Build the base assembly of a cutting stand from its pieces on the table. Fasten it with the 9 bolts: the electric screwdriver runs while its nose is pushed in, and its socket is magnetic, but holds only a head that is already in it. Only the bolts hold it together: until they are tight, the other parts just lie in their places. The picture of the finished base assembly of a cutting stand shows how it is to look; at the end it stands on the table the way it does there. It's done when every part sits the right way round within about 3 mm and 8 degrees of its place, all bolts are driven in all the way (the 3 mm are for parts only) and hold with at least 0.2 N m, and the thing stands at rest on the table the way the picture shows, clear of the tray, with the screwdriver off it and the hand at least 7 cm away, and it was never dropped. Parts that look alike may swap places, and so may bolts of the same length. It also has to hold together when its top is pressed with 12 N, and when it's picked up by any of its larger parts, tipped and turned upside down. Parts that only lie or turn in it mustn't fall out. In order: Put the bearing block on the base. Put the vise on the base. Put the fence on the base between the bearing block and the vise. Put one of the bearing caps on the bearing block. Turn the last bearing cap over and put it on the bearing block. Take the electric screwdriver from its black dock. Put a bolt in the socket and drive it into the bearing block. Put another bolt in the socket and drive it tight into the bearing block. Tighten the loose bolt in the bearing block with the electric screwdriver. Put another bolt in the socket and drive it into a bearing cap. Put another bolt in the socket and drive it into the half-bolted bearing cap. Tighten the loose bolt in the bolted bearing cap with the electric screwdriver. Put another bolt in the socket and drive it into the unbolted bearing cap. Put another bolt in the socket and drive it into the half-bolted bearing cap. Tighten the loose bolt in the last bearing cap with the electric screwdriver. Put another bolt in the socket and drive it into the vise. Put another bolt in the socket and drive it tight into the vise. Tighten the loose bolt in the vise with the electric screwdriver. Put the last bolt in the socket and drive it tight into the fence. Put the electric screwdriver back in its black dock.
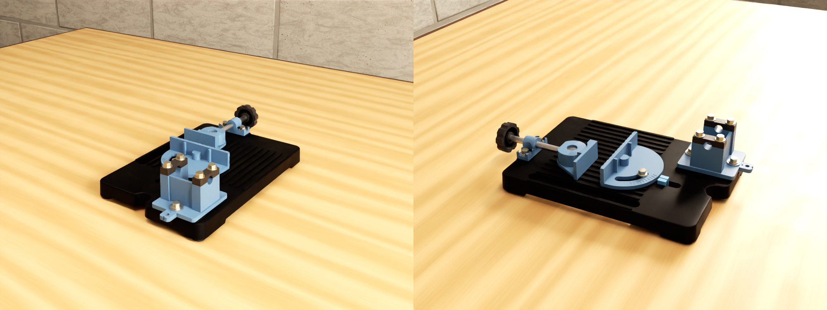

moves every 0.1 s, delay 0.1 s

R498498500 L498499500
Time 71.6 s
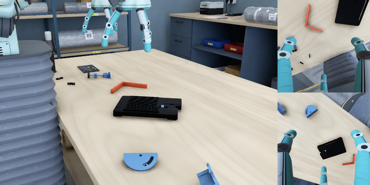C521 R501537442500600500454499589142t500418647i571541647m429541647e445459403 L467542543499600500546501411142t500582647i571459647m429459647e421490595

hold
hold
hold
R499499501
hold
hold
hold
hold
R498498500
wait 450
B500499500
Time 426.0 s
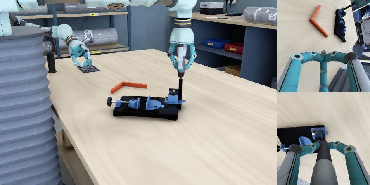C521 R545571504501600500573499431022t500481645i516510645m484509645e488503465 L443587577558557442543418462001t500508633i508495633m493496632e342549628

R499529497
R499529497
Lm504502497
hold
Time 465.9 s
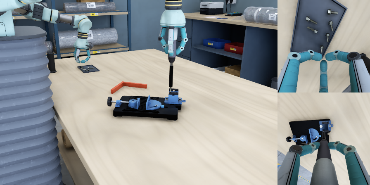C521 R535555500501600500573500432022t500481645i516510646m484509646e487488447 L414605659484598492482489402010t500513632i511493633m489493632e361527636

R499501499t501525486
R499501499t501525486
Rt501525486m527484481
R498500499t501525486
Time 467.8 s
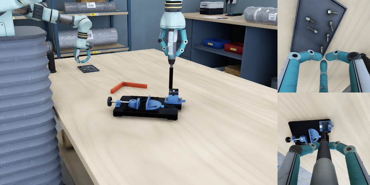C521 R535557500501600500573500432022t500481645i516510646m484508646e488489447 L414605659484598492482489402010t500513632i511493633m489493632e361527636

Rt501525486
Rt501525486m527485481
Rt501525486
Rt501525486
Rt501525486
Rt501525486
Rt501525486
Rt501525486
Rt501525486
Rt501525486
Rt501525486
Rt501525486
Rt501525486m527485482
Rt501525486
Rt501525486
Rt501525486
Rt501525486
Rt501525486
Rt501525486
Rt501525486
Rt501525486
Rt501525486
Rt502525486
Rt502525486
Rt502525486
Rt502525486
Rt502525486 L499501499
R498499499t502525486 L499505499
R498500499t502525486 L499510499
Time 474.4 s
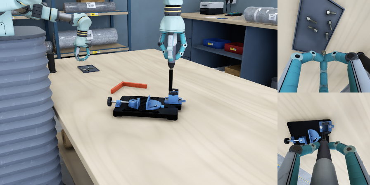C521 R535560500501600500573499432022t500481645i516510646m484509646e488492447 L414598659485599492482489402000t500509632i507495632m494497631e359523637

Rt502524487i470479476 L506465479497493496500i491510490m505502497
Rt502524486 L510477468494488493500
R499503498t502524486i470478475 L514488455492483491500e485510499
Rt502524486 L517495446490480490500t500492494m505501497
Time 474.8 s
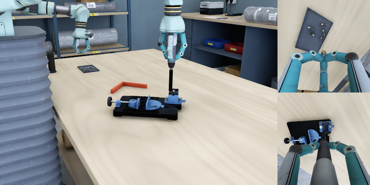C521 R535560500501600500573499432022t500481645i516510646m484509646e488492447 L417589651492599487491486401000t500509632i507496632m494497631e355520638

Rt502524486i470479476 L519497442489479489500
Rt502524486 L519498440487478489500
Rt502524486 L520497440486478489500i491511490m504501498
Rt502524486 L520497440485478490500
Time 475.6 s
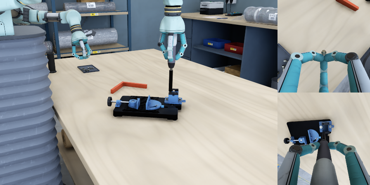C521 R535561500501600500573499432022t500481645i516510646m484509646e488491447 L432588608529587461534452419000t500509632i508496632m494497631e344533635

Rt502524486 L520499440480481493500t500495497i494506494m504502497
Rt502524486 L519498442480482493500t500497498i496503497m501500499
Rt502524486 L516498448482485494500
Rt502524486 L513498457485488496500
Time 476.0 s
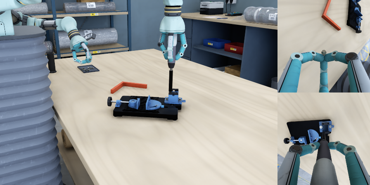C521 R535561500501600500573499432022t500481645i516510646m484509646e488492447 L440588587547573450545432442000t500509632i507496632m494497631e343543631

Rt502524486 L509498471490492497500i496504496
Rt502524486m525486483 L506499483494496498500
Rt502524486 L502499493497498499500
Rt502524486
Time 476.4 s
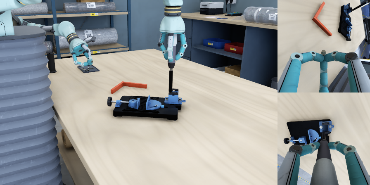C521 R535561500501600500573500432022t500481645i516510646m484509646e488492447 L443587577554565447547424455001t500509632i507495632m494497631e343550627

Rt502524486
Rt502524486
Rt502524486
Rt502524486
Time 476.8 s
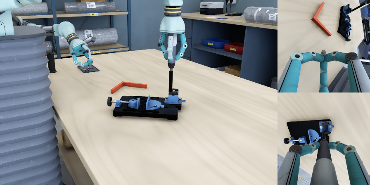C521 R535561500501600500573500432022t500481645i516510646m484509646e488492447 L443587577554565446548424456001t500509632i507495632m494497631e343551627

Rt502524486
Rt502524486
Rt502524486
Rt502524486
Rt502524486
Rt502524486
R499498498t502524486
R499494498t502524486
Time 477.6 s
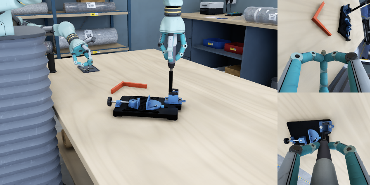C521 R535561500501600500573500432022t500481645i516510646m484509646e488492447 L443587577554565446548424456001t500509632i507495632m494497631e343551627

R499488498t502524486
R498482498t502525486
R496479500t502525486i469478475
R493482502501500500500t502525486
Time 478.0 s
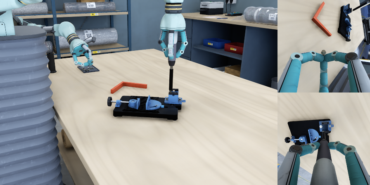C521 R535557499500600500573500432022t500481645i516510646m484509646e488490447 L444587577554565446548424456001t500509632i507495632m494497631e343551627

R485486509502500502500t502524486i470478475
R476488516503500503500t502524487i470479476
R464488524504500505500t502524486
R455487529505500505500t502525486i469478475
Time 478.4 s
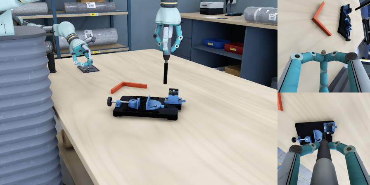C521 R529553504498600503573503432022t500481645i516510646m484509646e487487446 L443587576554565447548424456001t500509632i507495632m494497631e343551627

R449486532506500506500t502525486
R447485533507500507500t502525486
R448485532507500507500t502524487i470479476
R448486532507500507500t502524487m525486484
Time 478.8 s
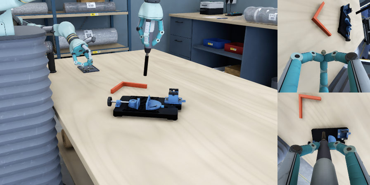C521 R511549516491599510573514433022t500481645i516510646m484509646e487486445 L443587577554565446548424456001t500509632i507495632m494497631e343551627

R448486532506500507500t502525486i470478475
R448486533506500507500t502525486i469478475
R448485533507500507500t502525486
R448486533507500507500t502525486
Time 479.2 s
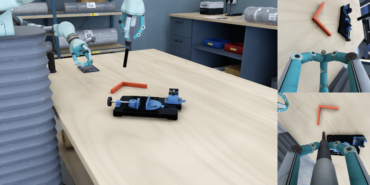C521 R490543530482597518571526434022t500481645i516510646m484509646e487486449 L443587577554565446548424456001t500509632i507495632m494497631e343551627

R448486532507500507500t502525486i470478476
R449486532506499507500t502525486
R455487528506499506500t502525486
R462489524505500505500t502525486i470478475
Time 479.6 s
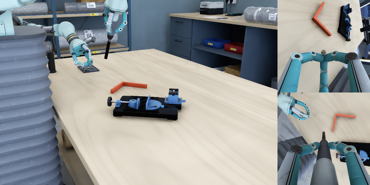C521 R474539541475593525569535437022t500481645i516510646m484509646e487487454 L443587577554565446548424456001t500509632i507495632m494497631e343551627

R473492516504500504500t502525486
R484494508t502525486
R492496502t502525486
Rt502525486
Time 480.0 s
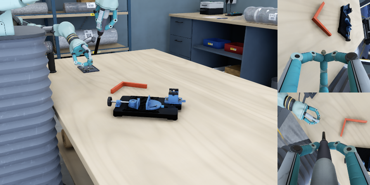C521 R465537547471591528567541438022t500481645i516510646m484509646e487488459 L443587577554565446548424456001t500509632i507495632m494497631e343551627

R499498499t502525486
Rt502525486
Rt502525486
Rt502525486
Rt502525486
Rt502525486
Rt502525486
Rt502525486
Rt502525486i470478476
Rt502525486
Rt502525486
Rt502525486
Rt502525486
Rt502525486
Rt502525486
Rt502525486
Rt502525486 Li496504497
R499498500501499500500t502525486 L500499499501501499500
R497499502501497499500t502525486 L500498499502503498500
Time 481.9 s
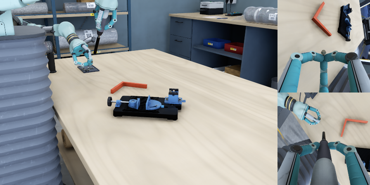C521 R464537547471591529567541439022t500481645i516510646m484509646e487489460 L443587577554565446548424456001t500509632i507495632m494497631e343551627

R494502510503492497500t502525486 L500498499506507494500
R489505519505486495500t502525486 L499498499511513488500
R486508527507481494500t502525486 L499499499517520481500
R484509531508479493500t502525486 L499499499522527476500
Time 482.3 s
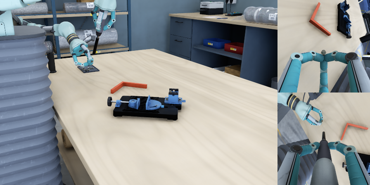C521 R462539552471591529576541449022t500481645i516510646m484509646e487489464 L444587577554564446535424444001t500509632i507495632m494497631e343550627

R486508527507481494500t502525486 L499499500526531473500
R489506520505486495500t502525486 L499498500527532471500
R493505511503492497500t502525486i470478475 L499498499525529474500
R495505505t502525486 L499498498521524478500
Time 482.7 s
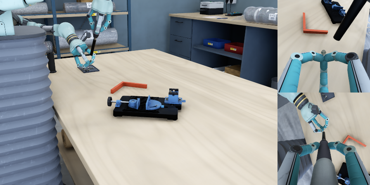C521 R457543562471591529587538470022t500481645i516510646m484509646e485491474 L443587577555563445485443419001t500509632i507495632m494497631e343548628

R497505501t502525486 L499499498515517485500
R497504500t502525486 L500499499508510490500
R497503500t502525486 L500499499504505495500
R498502500t502525486
